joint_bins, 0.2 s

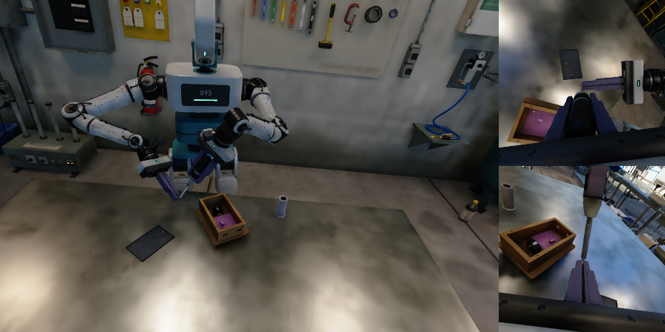R joints 49 67 -73 130 25 -34 -151, 489 -131 155, 68 52 -52, 71 -65 28, 2. L joints 76 7 -50 70 84 -98 14, 512 -57 267, -10 -49 -87, -67 -61 42, 34. Torso joints 355. Base. Camera 1312 -71 855, -80 20 -56, 19 98 9

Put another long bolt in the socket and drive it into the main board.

128 129 128 128 129 129 127 0 129 127 127 126 129 128 76 48 128 128 128 128
